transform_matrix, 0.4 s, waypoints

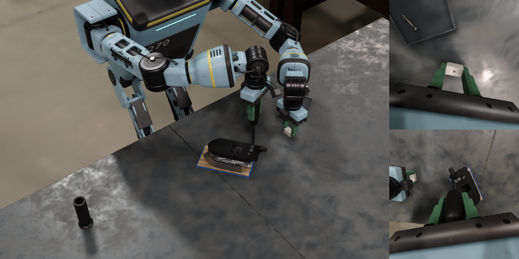R 591 12 987, 1 0 -100, 35 -94 0, 35. L 571 206 779, 0 -1 -100, 100 -1 0, 34. Base. Camera 1572 -868 2164, -61 40 -69, 58 81 -4
right matrix: 0.938 0.346 0.013 0.591 0.346 -0.938 0.002 0.012 0.013 0.003 -1.000 0.987; gripper: 0.035
left matrix: 0.006 1.000 0.002 0.571 1.000 -0.006 -0.005 0.206 -0.005 0.002 -1.000 0.779; gripper: 0.034
base: 0.000 0.000 0.000

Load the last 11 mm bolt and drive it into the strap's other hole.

right matrix: 0.938 0.346 0.012 0.591 0.346 -0.938 0.001 0.012 0.012 0.003 -1.000 0.979; gripper: 0.000
left matrix: 0.006 1.000 0.003 0.570 1.000 -0.006 -0.005 0.206 -0.005 0.003 -1.000 0.779; gripper: 0.028
